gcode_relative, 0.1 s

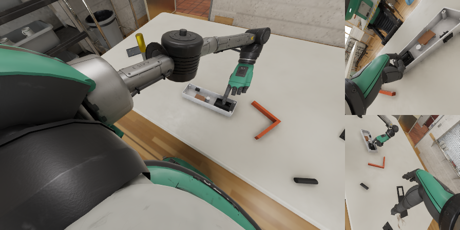R 404 -408 317, 0 0 -100, 76 65 0, 96, tips 15 -12 123, 21 102 125, 4 106 125, -13 106 121, -28 105 102. L 546 45 43, 7 -17 -98, 100 6 6, 0, tips 32 -78 94, 28 -111 121, 5 -40 64, -10 -38 59, -22 -37 54. Base. Head 35 54. Camera 122 42 492, 35 34 -87, 57 -82 -9

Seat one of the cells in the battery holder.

T2 G91 G1 X-0.7 Y0.0 Z-0.4
T2 M100 (index) 0.2 1.0 0.3
